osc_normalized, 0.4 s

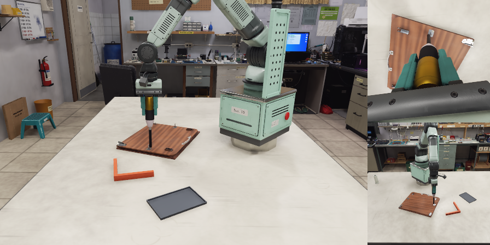R 231 385 172, 0 1 -100, 62 78 1, 34. Camera -596 1012 487, 67 -66 -33, -70 -72 1

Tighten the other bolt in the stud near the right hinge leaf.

[0.013, 0.001, 0.000, 0.000, 0.000, 0.000, 0.99]
